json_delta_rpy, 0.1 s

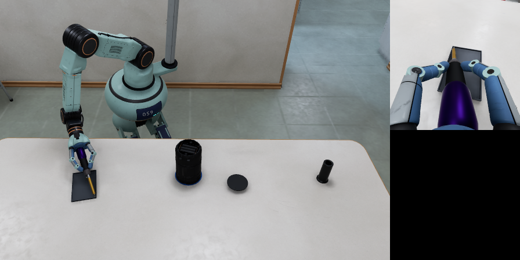R 310 -427 55, 90 -14 -42, -33 -84 -43, 21, tips 0 -19 146, 17 10 146, -15 9 146. Base. Camera 1341 -573 1109, -62 41 -66, 54 84 1

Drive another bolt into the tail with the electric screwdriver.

{"arm": {"grip": 0.18}}
